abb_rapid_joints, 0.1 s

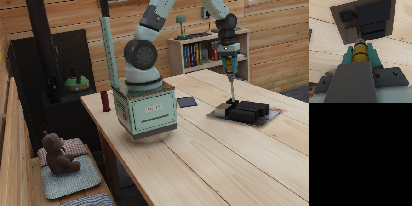R joints 1 28 4 115 -10 36 -16, 431 -30 225, 2 -6 -100, 44 -90 6, 35. Camera -417 -1296 622, 32 89 -33, 92 -37 -11
MoveAbsJ [1.5,28.0,4.3,115.4,-9.9,36.3,-16.1], vmax, fine, tool0;
g_MoveTo 35.4;

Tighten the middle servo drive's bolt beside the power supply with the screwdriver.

MoveAbsJ [1.2,29.1,3.9,115.4,-10.5,34.9,-15.7], vmax, fine, tool0;
g_MoveTo 0.0;
